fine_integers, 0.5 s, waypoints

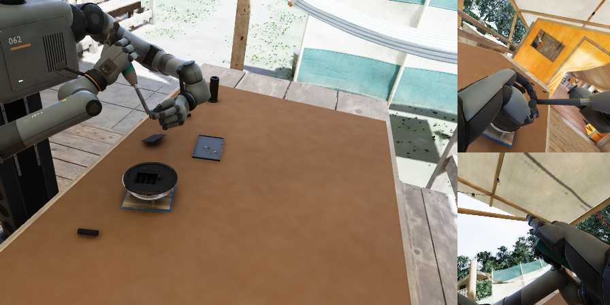R 322 150 1110, -24 97 -1, 63 16 76, 0, tips 71 94 78, 24 40 87, 6 34 79, -12 30 73. L 467 65 963, -52 -82 -22, -82 56 -14, 0, tips 17 -40 107, 24 -51 109, 6 -45 65, -13 -42 58. Base. Camera 1068 -659 1478, -36 76 -55, 87 49 10
32171,14991,111013,-4276,-18118,-16437,0,7116,9367,7813,2390,4036,8724,560,3374,7944,-1202,2988,7333,46653,6543,96343,7864,-16982,8092,0,1746,-3975,10686,2425,-5063,10879,560,-4473,6520,-1344,-4194,5802,0,0,0

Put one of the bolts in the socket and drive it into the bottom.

32153,14986,111030,-4239,-18205,-16410,0,6655,9509,7947,2393,3970,7943,560,3511,7188,-1206,3046,6810,46615,6468,96488,8365,-15377,10089,0,1921,-4241,10571,2431,-4725,10666,560,-4430,6523,-1323,-4120,5878,-9,1,0
